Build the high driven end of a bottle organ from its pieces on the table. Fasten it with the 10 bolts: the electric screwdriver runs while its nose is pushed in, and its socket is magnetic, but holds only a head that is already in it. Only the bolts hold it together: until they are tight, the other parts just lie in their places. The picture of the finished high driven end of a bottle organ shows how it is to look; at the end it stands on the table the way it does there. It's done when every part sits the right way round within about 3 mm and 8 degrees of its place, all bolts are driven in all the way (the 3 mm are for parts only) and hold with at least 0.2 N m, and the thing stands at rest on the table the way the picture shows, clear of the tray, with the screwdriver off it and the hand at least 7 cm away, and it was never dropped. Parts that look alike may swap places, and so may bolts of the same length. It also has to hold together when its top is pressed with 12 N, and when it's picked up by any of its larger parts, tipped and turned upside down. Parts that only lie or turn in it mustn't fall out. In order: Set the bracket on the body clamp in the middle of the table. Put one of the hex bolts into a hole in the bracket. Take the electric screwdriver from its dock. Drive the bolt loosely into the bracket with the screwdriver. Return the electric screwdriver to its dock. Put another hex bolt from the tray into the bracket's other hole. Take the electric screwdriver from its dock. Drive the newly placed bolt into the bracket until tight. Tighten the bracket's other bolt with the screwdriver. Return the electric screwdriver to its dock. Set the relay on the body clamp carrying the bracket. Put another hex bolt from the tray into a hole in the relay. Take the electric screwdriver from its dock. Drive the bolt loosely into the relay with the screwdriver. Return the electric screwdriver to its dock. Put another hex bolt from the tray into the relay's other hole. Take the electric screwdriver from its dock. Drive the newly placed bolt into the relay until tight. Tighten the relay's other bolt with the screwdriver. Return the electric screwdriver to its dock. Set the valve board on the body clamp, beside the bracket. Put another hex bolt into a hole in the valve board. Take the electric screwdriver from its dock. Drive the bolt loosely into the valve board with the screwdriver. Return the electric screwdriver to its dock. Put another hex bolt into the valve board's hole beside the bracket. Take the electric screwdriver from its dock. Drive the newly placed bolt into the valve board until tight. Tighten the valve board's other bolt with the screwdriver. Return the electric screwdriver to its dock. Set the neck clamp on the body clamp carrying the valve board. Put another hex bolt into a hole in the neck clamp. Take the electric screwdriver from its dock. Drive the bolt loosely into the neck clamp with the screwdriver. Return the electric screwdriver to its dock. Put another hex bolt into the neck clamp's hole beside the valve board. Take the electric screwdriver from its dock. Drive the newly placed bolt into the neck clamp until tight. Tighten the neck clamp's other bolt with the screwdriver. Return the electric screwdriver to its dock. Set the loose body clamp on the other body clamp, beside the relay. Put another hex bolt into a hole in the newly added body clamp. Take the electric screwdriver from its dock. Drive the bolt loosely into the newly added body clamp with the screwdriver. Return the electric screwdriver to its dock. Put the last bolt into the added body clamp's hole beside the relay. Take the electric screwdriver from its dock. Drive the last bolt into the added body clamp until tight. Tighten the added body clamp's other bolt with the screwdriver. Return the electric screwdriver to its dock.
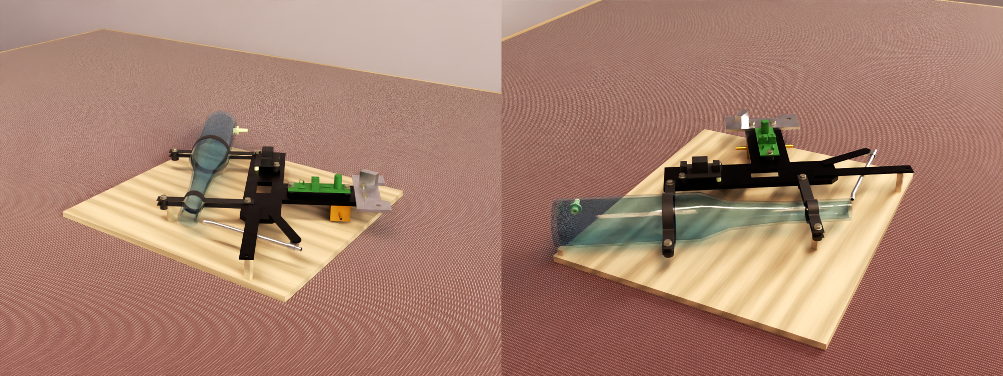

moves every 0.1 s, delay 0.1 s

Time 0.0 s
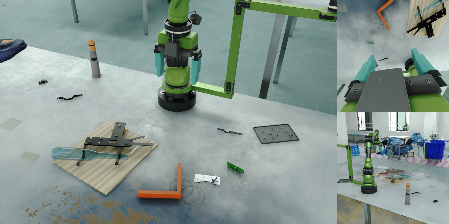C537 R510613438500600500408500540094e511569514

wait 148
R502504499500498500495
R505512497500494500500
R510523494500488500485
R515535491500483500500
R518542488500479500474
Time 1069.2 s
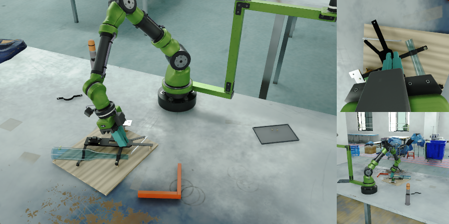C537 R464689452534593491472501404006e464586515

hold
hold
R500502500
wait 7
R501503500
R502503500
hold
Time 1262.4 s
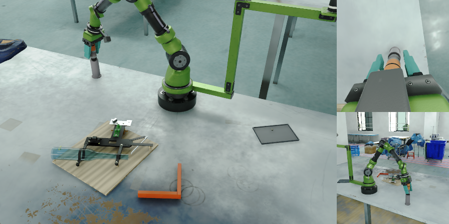C537 R409670588473595514548501588053e472578531

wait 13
R501499500501500500500
R501499500501500501460
R501499499500500501460
R500500499500500500460
hold
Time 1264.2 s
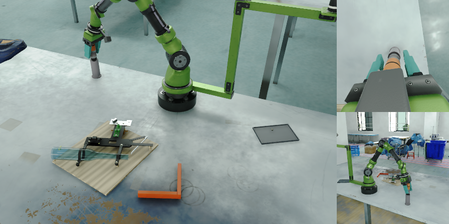C537 R410669588472595515548500588053e473577531

R500500500
R500500500500500500461
hold
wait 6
Re503498505
hold
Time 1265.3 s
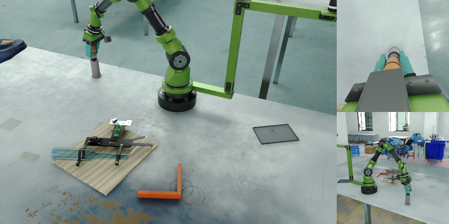C537 R410669588473595515548500588035e473577531

hold
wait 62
R500497500
R500489500
R500478499e508496494
R499468499
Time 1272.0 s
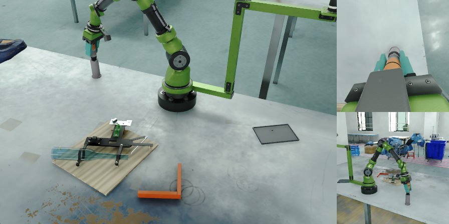C537 R410666588473595515548500588035e474576532

R498463500
R498461502
R499462502
R500461501
R500460500
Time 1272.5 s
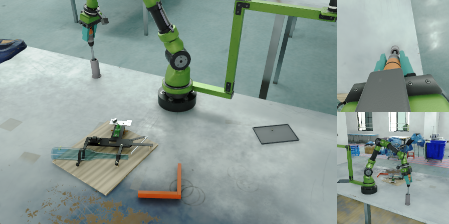C537 R409647588473595515548500588035e481573530

R500456499
R501456493
R504469477500501500500
R506485460500502500500
R505494450500502500500
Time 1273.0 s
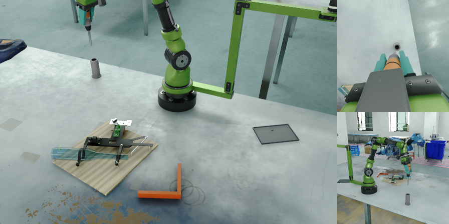C537 R410627582473595515549500587035e489570530

R505496448500502500500
R504497448499503500500
R503497448499503500500
R504499449500502499500
R505501449500502499500
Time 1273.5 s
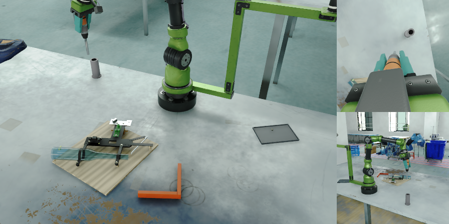C537 R413625554473595517553500585035e505567535

R506503448499503500500
R506503448499503500500
R505503449500503500500
R504502451500502500500
R504503451500502500500
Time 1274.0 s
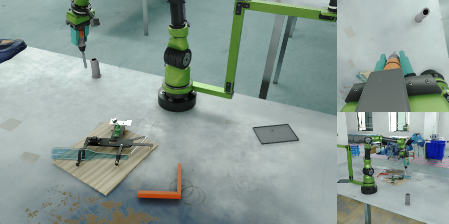C537 R417627527475595519557499582035e507567535

R503504450499502500500
R503506449499503500500
R503507448500503500500
R504508448500502500500
R504509448500502500500
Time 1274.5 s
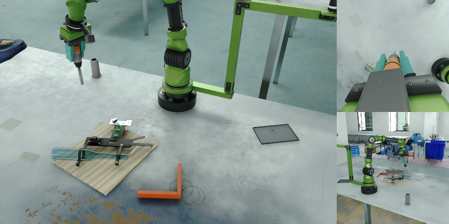C537 R419630503475595519561499580035e503568525

R503510449500502500500
R503511450500502500500
R504511450499502500500
R504511450499503500500
R502511451
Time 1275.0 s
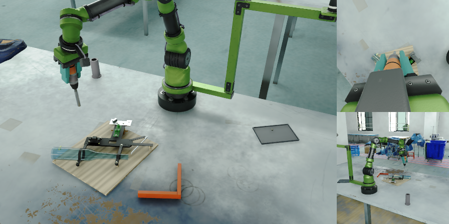C537 R422636473477595520564499577035e497572509

R501512453500502500500
R504514453500503500500
R506517454
R505519457500502501500
R503521461
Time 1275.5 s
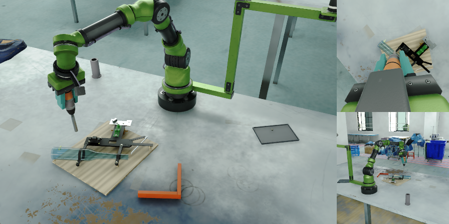C537 R424644447478595522568499574035e492582491

R504520466499502500500
R505517473
R503512481
R501508488500500500500
R500504494
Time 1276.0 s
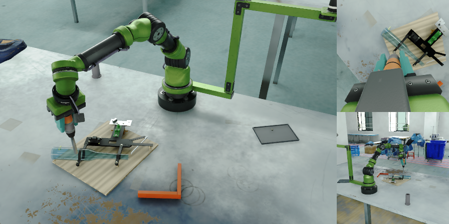C537 R426654433478595522569499572035e489593480

hold
R500499500
hold
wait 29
R500503500
R499509499
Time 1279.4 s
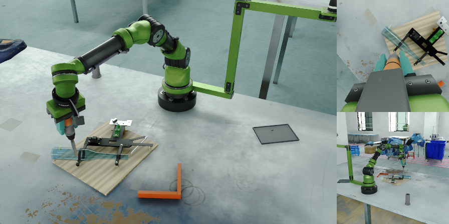C537 R426654432478595522570499572035e489594479

R499512498
R499511499
R499508500
R500506500
R500503500
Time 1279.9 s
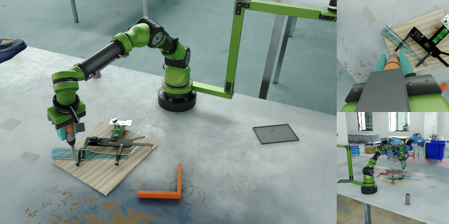C537 R426660432478595522570499572035e488596478

hold
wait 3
Re504501497
hold
hold
hold
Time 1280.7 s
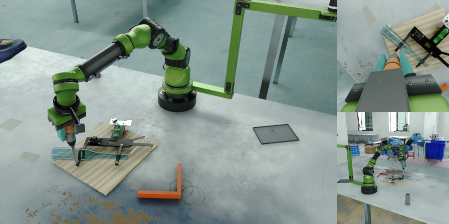C537 R426661432478595522570499572035e489596477

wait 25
R500500500
R500502500
R500503500
hold
R500501500
hold
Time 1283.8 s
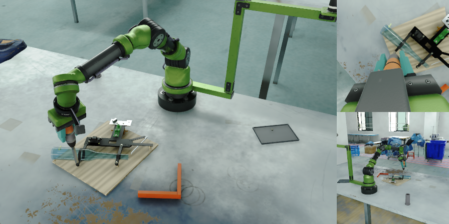C537 R426662432478595522570499572035e489596477

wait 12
R501500501
hold
R500500500
R499500500
R499500499
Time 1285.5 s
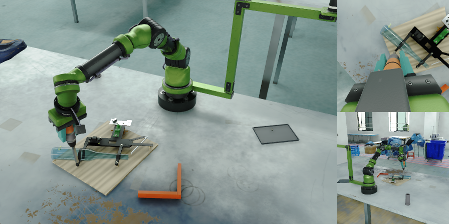C537 R426662432478595522570499572035e490596477

hold
R500500499
hold
R501500499
R501500500
R501500501
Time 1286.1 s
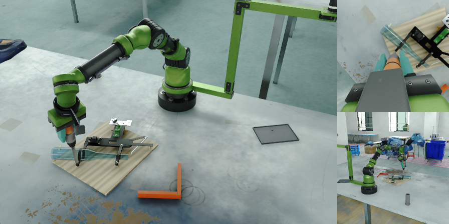C537 R426662431478595522570499572035e489597477

hold
hold
hold
hold
R500500500
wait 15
R500501500
R500502500
R500503500
R500505500
R500506500
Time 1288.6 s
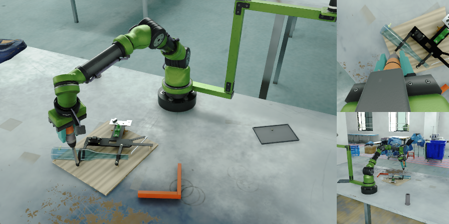C537 R426662432478595522570499572035e489596477

hold
hold
R500504500
hold
R500505500
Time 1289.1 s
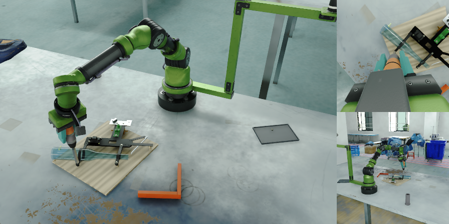C537 R426662432478595522570499572035e489596477

hold
hold
hold
hold
hold
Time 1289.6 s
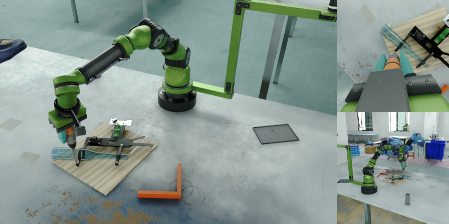C537 R426663432478595522570499572035e489597477

hold
R500505500
hold
hold
hold
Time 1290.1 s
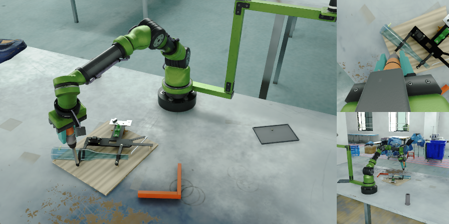C537 R426663432478595522570499572035e489597477

hold
hold
hold
R500502500
R500499500
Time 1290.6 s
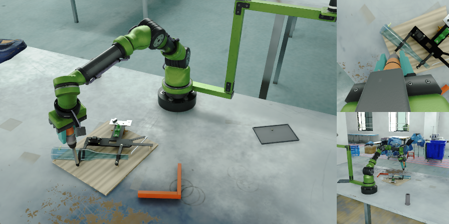C537 R426663432478595522570499572035e489597477

hold
hold
hold
hold
Re505503496
hold
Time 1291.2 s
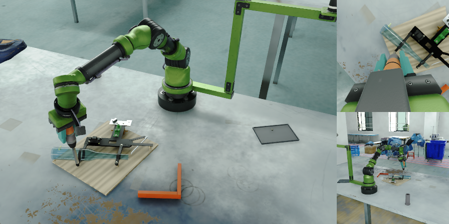C537 R426662432478595522570499572035e489596477

R500501500
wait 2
R500499500
R500498500
R500497500
R500496500
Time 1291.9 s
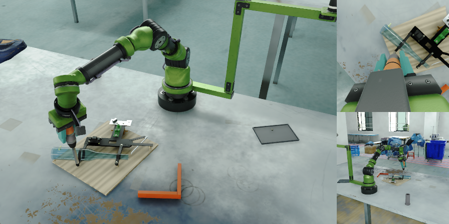C537 R426662432478595522570499572035e491597476

hold
hold
hold
hold
hold
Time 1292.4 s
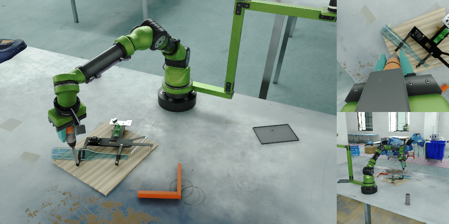C537 R426662432478595522570499572035e491597476

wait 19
R500499500
R500493500
R500484500
R499479509
R497478520
R496478533500499500500
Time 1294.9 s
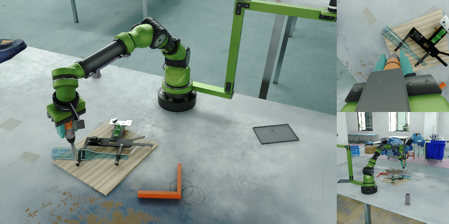C537 R426656433478595522570499572035e491595477

R496480544500498500500
R496482550500497500500
R496485550500497500500
R496487550
R496489549501498500500
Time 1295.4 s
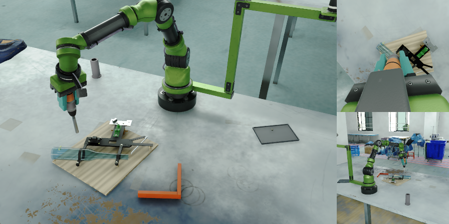C537 R423647455477595521567500575035e496580493

R496490549501497500500
R496490550500497500500
R494491551500498500500
R493492551500498500500
R494493551500498500500
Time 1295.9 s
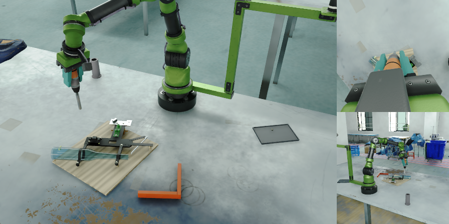C537 R420642482476595520563500578035e499571510

R496493552500498500500
R497493551500497500500
R497492551500497500500
R497493551501498500500
R497495550501498500500
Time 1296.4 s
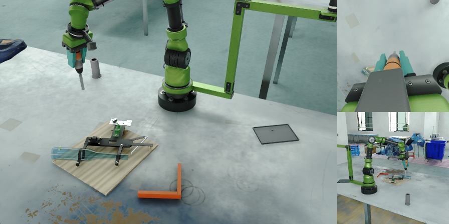C537 R417638510475595518559501581035e503567526

R498497551500498500500
R498496552500497500500
R498496551500497500500
R496497549500498500500
R495499550500498500500
